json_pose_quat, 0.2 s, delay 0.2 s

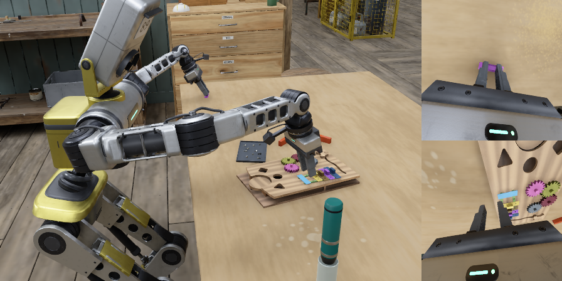R 602 -83 93, 23 10 -97, -42 91 0, 26. L 245 712 35, 50 -1 -87, -2 -100 0, 17. Base. Camera 447 -1137 691, -9 90 -43, 100 8 -4
{"right": {"position": [0.602, -0.083, 0.093], "rotation": [0.124, -0.216, 0.968, 0.026], "gripper": 0.026}, "left": {"position": [0.245, 0.712, 0.035], "rotation": [0.003, 0.966, -0.011, 0.257], "gripper": 0.017}, "base": [0.000, 0.000, 0.000]}

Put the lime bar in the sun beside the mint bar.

{"right": {"position": [0.580, -0.132, 0.100], "rotation": [0.123, -0.216, 0.968, 0.025]}, "left": {"position": [0.249, 0.644, 0.073], "rotation": [-0.008, 0.967, 0.026, 0.252], "gripper": 0.012}}
